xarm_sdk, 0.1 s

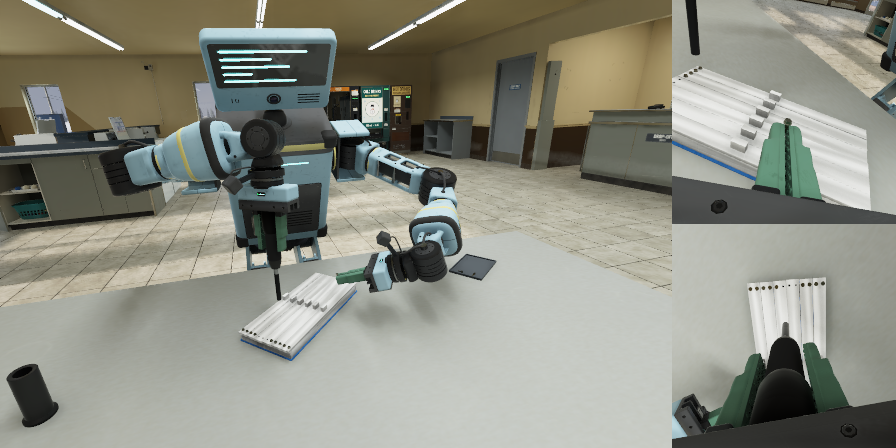R 537 -63 225, 6 -3 -100, -58 -81 0, 34. L 488 94 93, -47 -83 -30, -87 49 -1, 2. Base. Camera 1173 -84 474, -92 23 -32, 25 97 -4
right.set_servo_cartesian([536.9, -62.9, 225.1, -179.7, -3.8, -35.7])
right.set_gripper_position(263)
left.set_servo_cartesian([488.3, 94.5, 92.7, -178.7, -72.7, -120.8])
left.set_gripper_position(15)
base.move(0.0, 0.0, 0.0)

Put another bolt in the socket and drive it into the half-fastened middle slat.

right.set_servo_cartesian([503.8, -32.4, 243.0, -179.7, -3.6, -35.7])
right.set_gripper_position(2)
left.set_servo_cartesian([492.1, 61.6, 94.6, -178.8, -79.7, -126.0])
left.set_gripper_position(3)
